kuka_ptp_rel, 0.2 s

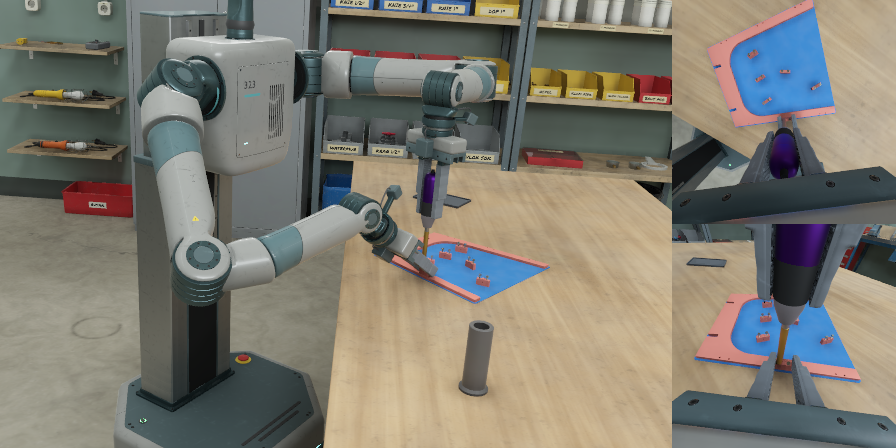R joints 46 33 -64 117 -122 51 -1, 550 46 27, 25 75 -61, 95 -31 0, 28. L joints 93 24 -87 108 -87 93 -24, 544 51 157, 0 0 -100, 95 -31 0, 34. Torso joints 621. Base. Camera 1167 -1331 632, -50 80 -33, 84 54 6

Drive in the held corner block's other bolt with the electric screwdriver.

R: GRIP(0.3)
L: PTP_REL {A1 -0.05, A2 0.02, A3 -0.02, A4 0.02, A5 -0.05, A6 -0.03, A7 -0.01}
L: GRIP(0.0)
